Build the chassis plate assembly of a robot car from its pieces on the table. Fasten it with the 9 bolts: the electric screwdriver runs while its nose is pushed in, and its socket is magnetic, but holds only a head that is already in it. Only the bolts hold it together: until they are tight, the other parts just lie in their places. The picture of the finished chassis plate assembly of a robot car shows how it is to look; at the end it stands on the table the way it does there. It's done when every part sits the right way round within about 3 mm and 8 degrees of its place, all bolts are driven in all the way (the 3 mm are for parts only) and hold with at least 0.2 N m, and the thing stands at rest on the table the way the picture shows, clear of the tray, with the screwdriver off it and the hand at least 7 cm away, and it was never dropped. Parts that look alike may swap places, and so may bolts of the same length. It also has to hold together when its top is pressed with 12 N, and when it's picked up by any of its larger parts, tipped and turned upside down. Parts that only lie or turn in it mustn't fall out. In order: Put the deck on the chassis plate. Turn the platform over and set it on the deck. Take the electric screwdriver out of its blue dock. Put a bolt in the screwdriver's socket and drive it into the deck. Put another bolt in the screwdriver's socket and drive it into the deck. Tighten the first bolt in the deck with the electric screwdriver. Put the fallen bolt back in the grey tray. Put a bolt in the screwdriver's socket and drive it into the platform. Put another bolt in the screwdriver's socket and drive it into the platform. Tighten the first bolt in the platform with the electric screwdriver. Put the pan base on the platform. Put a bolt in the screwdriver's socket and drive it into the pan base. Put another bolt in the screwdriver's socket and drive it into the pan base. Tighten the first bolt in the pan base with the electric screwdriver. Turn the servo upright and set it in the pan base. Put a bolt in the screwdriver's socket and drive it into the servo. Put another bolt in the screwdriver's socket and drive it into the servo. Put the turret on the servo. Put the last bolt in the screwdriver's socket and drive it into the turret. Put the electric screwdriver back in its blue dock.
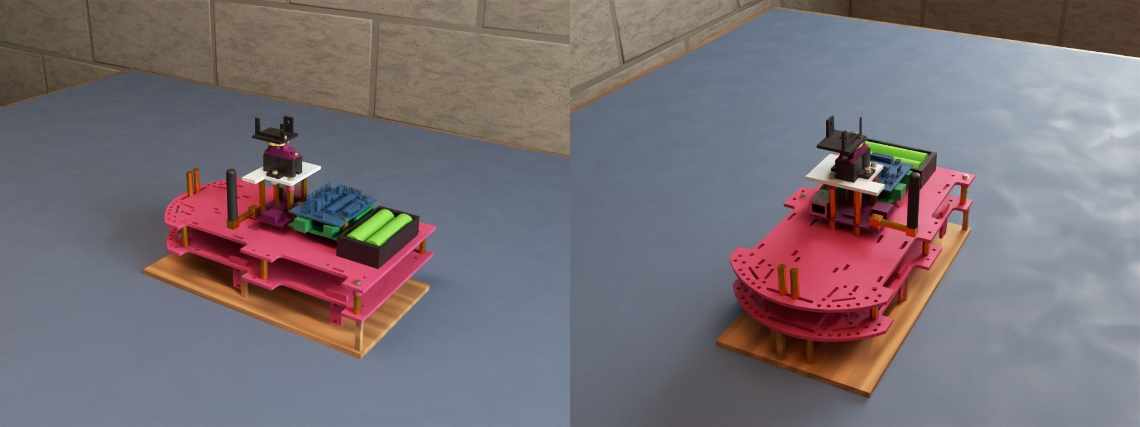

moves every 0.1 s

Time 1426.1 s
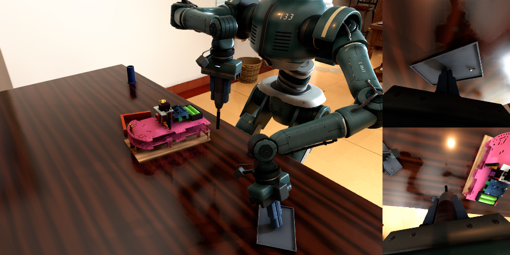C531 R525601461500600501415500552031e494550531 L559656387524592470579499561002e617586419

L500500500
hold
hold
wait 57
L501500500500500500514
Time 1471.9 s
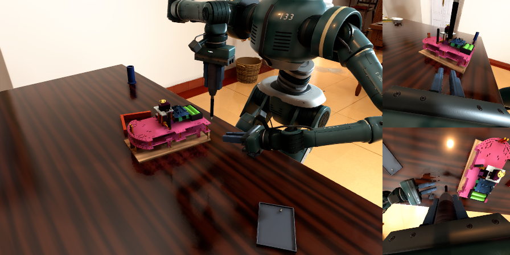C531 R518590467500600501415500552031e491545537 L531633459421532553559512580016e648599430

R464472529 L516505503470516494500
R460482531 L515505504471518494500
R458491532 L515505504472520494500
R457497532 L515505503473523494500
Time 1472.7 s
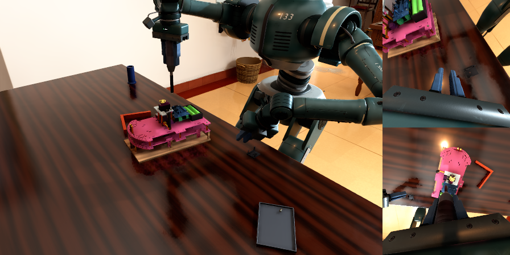C531 R485582492501600501415500552031e477545566 L545637461465583544593537504016e637587421

R491510507 L517508503481530491500
R498508501 L517510503483531490500
R500504500 L517512502484532490500
L516513502487531489500
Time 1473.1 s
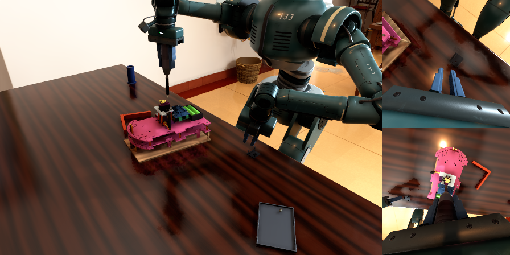C531 R482585494500600501415500552031e477547568 L552641462495595529587519454016e625588420

L515514502490529488500
L513513501493524489500
L509509501496517492500
L505505501498510496500
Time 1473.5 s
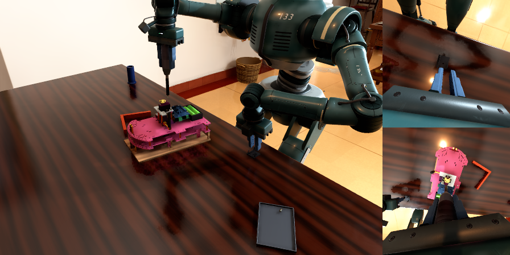C531 R482586494500600501415500552031e477547568 L557647463518597516566501425016e615590421

hold
hold
hold
hold
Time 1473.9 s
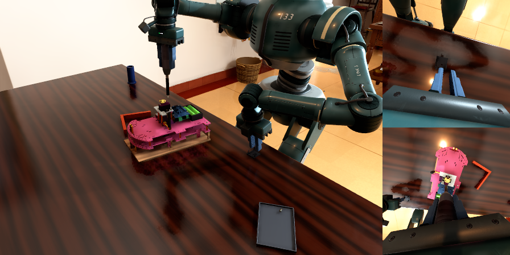C531 R482586494500600501415500552031e477547568 L558647463519597515563499423016e614590421

hold
hold
hold
hold
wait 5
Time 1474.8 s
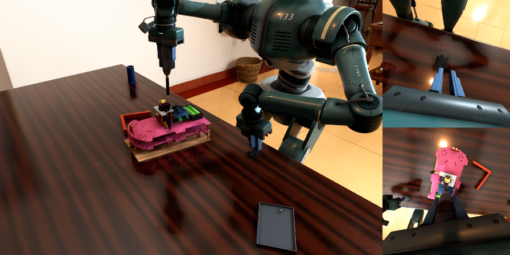C531 R482586494500600501415500552031e477547568 L558647463519597515563499423016e614590421

hold
hold
hold
hold
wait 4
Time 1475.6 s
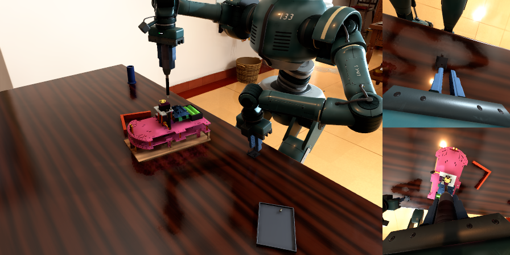C531 R482586494500600501415500552031e477547568 L558647463519597515563499423016e614590421

hold
hold
hold
hold
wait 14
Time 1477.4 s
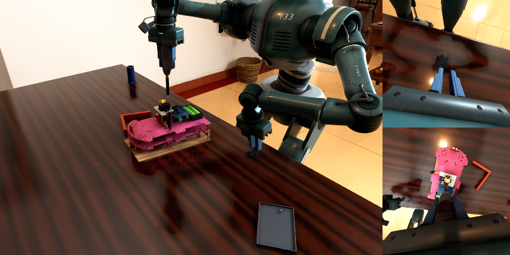C531 R482586494500600501415500552031e477547568 L558647463519597515563499423016e614590421

hold
R501501500
R501503500
R500505500
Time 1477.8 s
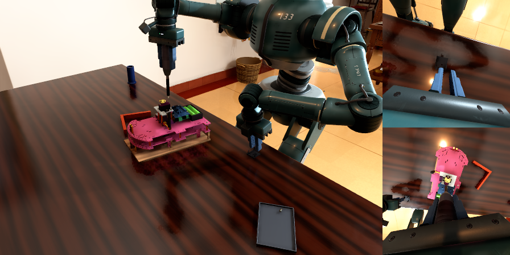C531 R483586494500600501415500552031e477547568 L558647463519597515563499423016e614590421

R500505500
R500505500
R500505500
R500504500
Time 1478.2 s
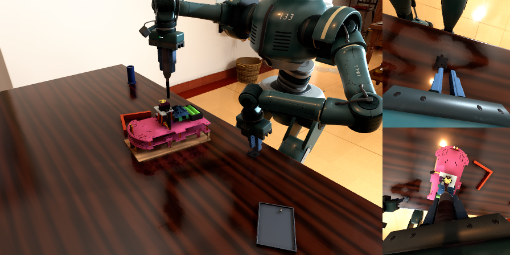C531 R483589494500600501415500552031e476548568 L558647463519597515563499423016e614590421

R500502500
R500501500
R500501500
R500501501
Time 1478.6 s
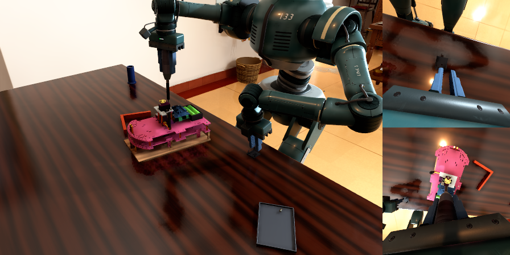C531 R482590494500600501415500552031e476549568 L558647463519597515563499423016e614590421

R501501501
R501501500
R500501500
R500501500
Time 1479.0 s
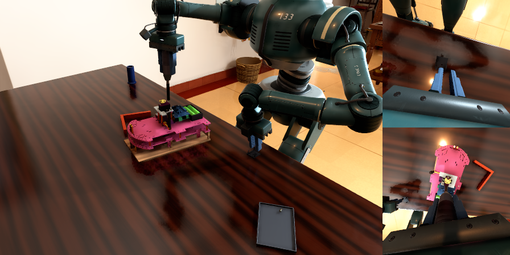C531 R483591494500600501415500552031e476549568 L558647463519597515563499423016e614590421

R500502500
hold
R500501500
L500500500
hold
hold
hold
R500500500
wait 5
Re499517496
Le498498499
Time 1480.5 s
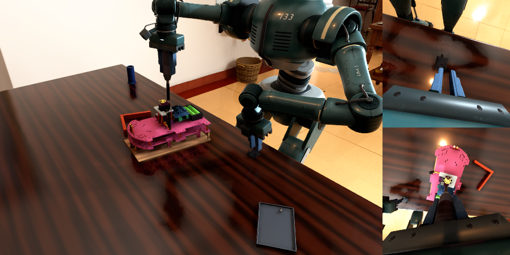C531 R483591494500600501415500552031e476552568 L558647463519597515563499423016e614591421

hold
hold
hold
R500501499
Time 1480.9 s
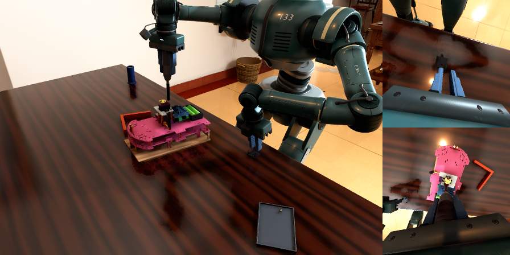C531 R483591494500600501415500552031e476553567 L558647463519597515563499423016e614590420

hold
R500500499
R501500500
R501500501
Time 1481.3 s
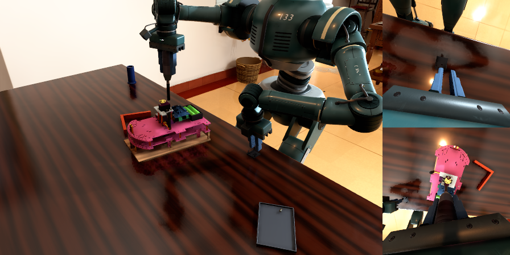C531 R483591494500600501415500552031e476553567 L558647463519597515563499423016e614590420

R500500502
R498500501
R498501499
hold
